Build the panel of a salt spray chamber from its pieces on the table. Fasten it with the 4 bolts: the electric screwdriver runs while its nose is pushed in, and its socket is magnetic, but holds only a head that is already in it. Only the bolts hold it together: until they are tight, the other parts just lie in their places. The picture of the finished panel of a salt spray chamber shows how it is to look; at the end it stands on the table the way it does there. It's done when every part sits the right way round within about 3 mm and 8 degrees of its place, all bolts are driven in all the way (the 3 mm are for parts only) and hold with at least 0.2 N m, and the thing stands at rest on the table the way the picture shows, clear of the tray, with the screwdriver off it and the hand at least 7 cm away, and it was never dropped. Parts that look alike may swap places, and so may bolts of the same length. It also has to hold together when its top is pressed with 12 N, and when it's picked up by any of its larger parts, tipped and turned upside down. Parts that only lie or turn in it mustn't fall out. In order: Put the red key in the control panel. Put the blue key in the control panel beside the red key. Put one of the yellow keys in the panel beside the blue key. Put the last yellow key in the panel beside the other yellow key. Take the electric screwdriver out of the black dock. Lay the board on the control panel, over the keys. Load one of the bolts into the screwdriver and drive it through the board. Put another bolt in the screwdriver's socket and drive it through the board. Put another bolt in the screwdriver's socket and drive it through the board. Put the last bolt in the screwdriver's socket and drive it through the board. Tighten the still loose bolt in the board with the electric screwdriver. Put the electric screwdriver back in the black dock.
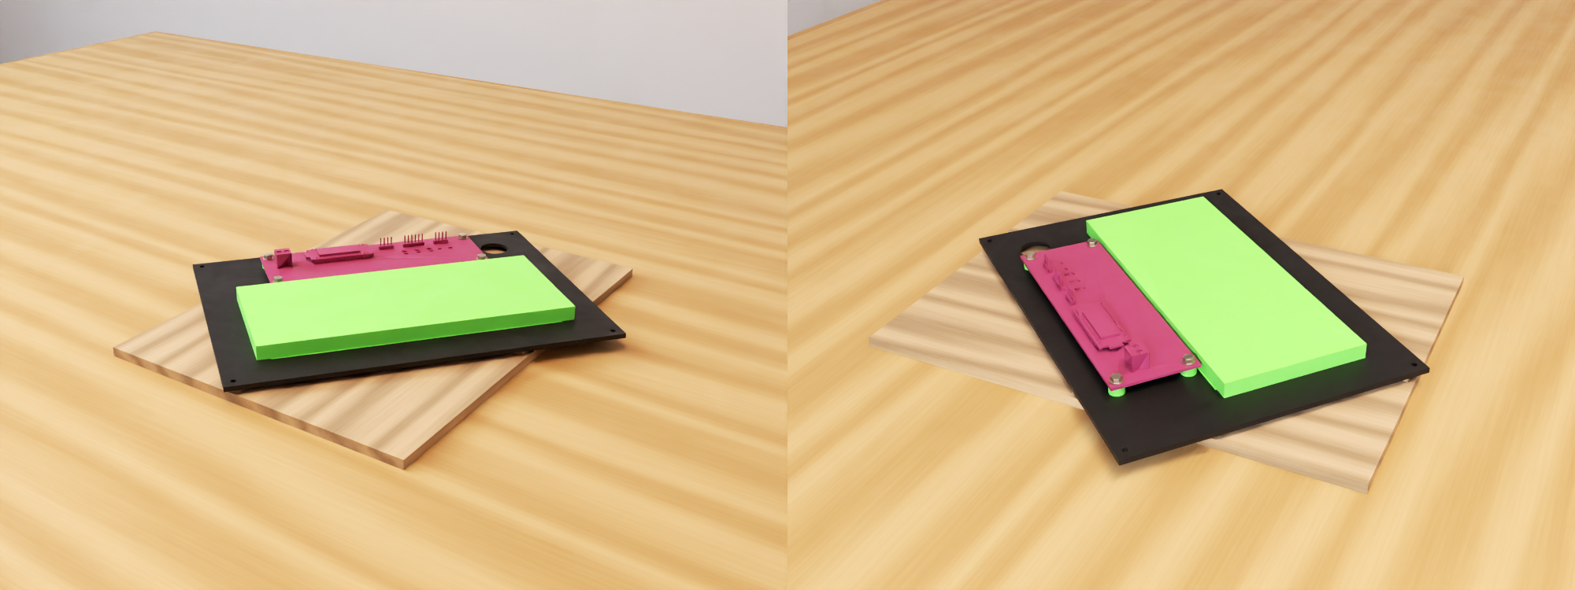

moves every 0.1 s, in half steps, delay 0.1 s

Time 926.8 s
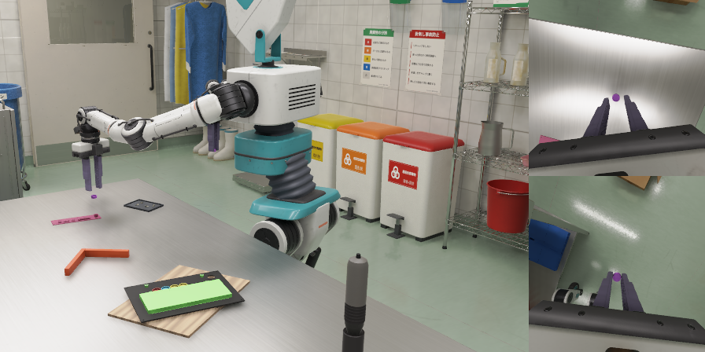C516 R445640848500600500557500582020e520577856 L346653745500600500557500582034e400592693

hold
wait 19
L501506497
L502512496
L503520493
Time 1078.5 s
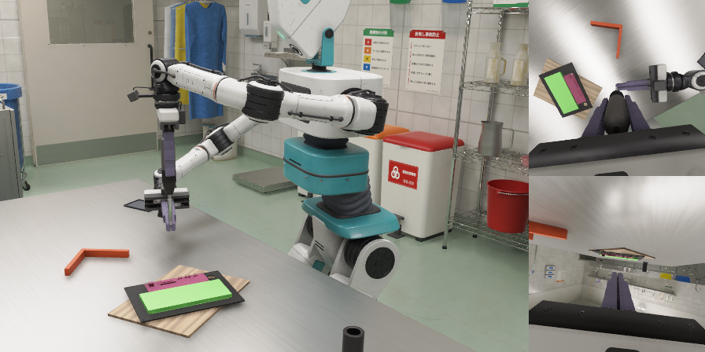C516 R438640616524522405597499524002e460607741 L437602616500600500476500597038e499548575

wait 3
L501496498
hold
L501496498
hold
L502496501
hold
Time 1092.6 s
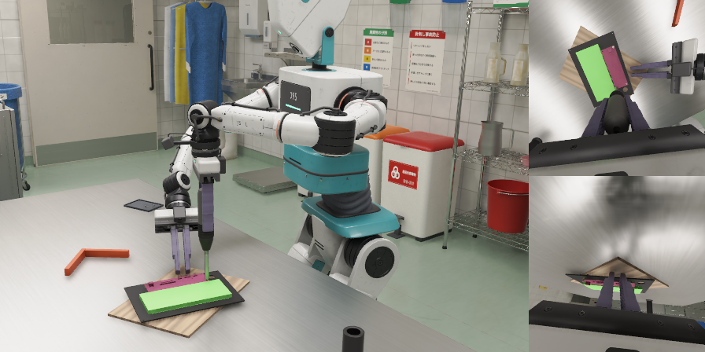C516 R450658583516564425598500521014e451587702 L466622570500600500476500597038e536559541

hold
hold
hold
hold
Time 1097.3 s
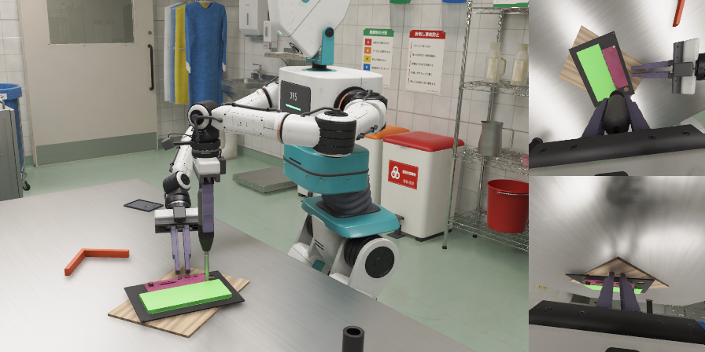C516 R450658583516564425598500521014e451587702 L466622570500600500476500597038e536559541

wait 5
L500500500
L500496500
L500494500
hold
L500496500
L500498500
L500500500
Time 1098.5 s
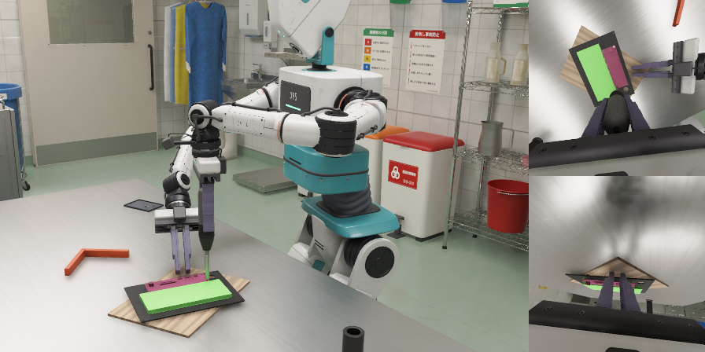C516 R450658583516564425598500521014e451587702 L467622570500600500476500597038e536559541

L500502500
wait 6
L500502500
L500506500
L500510500
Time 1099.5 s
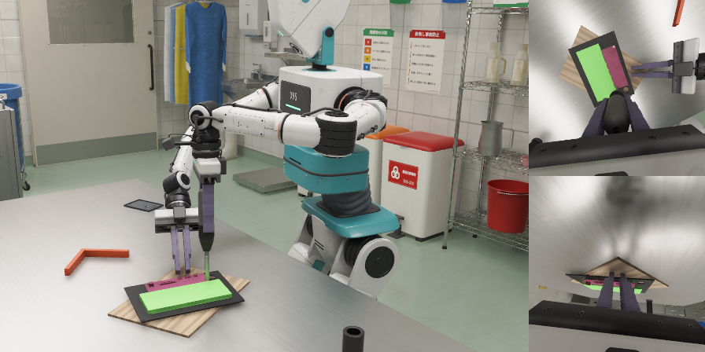C516 R450658583516564425598500521014e451587702 L467623570500600501476499597038e536560541

L500510500
hold
hold
hold
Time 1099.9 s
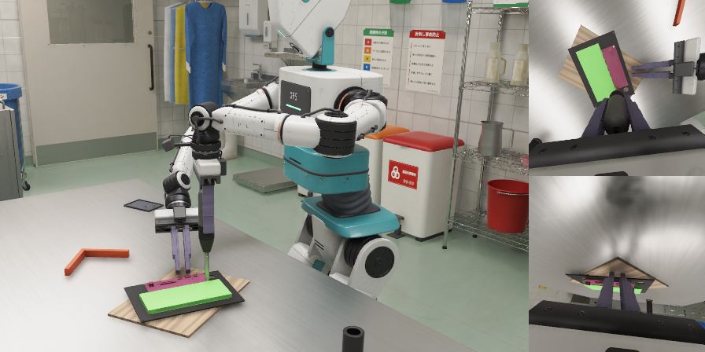C516 R450658583516564425598500521014e451587702 L467623570500600500476500597038e536560541

hold
hold
hold
L500506500
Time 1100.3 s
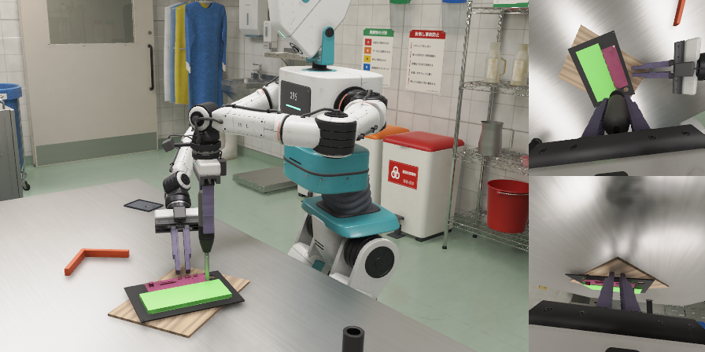C516 R450658583516564425598500521014e451587702 L467623570500600500475500597038e536560541

hold
hold
hold
L500502500
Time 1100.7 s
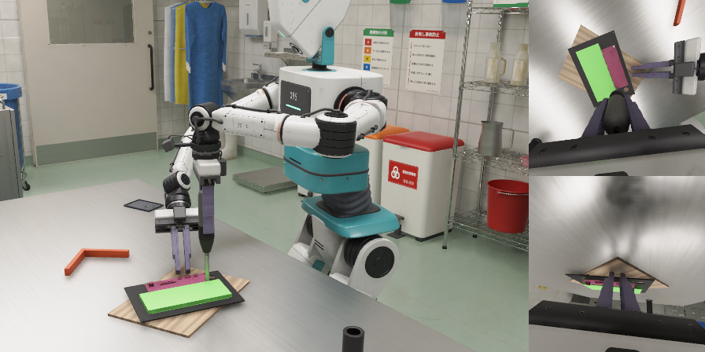C516 R450658583516564425598500521014e451587702 L467623570500600500475500597038e536560541

L500496500
L500494500
hold
hold
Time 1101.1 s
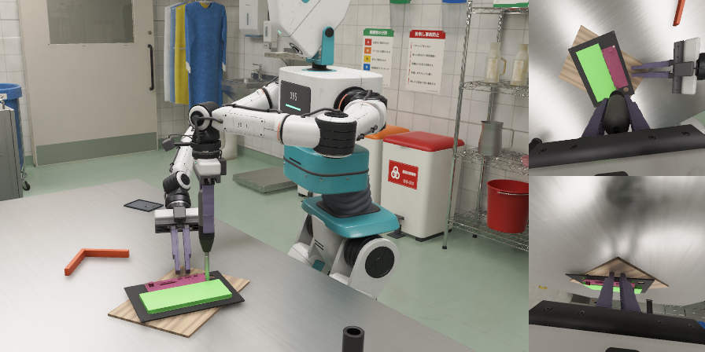C516 R450658583516564425598500521014e451587702 L467623570500600500476500597038e536560541

hold
hold
hold
hold
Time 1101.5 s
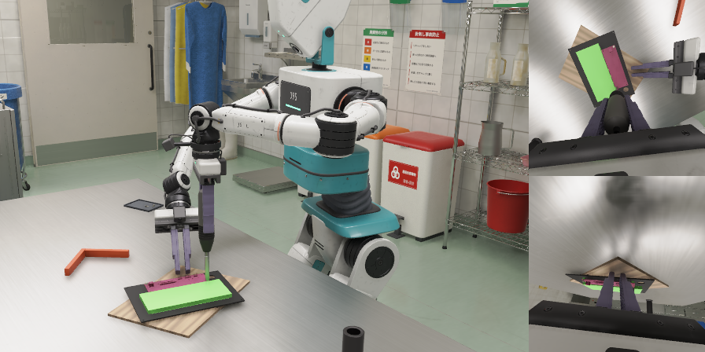C516 R450658583516564425598500521014e451587702 L467623570500600501476499597038e536560541

hold
hold
hold
hold
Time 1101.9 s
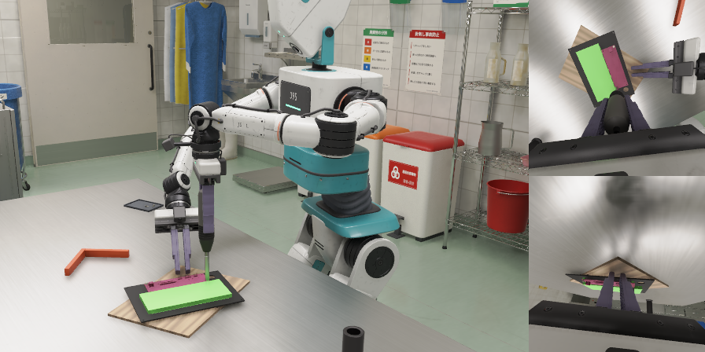C516 R450658583516564425598500521014e451587702 L467623570500600500476500597038e536560541

hold
hold
hold
hold
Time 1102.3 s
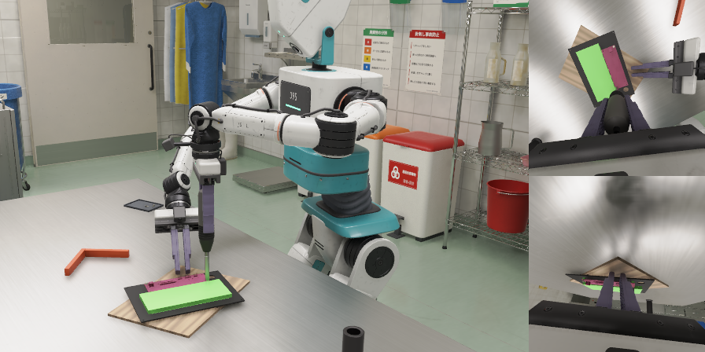C516 R450658583516564425598500521014e451587702 L467623570500600500476500597038e536560541

hold
hold
hold
hold
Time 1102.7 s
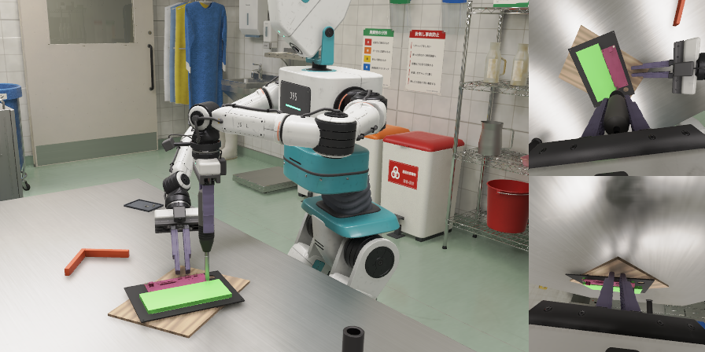C516 R450658583516564425598500521014e451587702 L467623570500600500476500597038e536560541

hold
hold
hold
hold
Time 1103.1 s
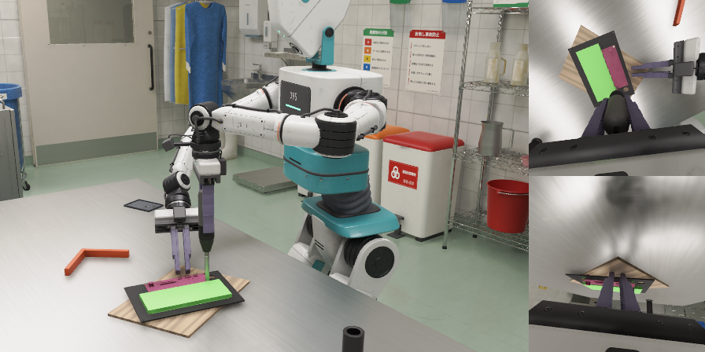C516 R450658583516564425598500521014e451587702 L467623570500600500476500597038e536560541

hold
hold
hold
hold
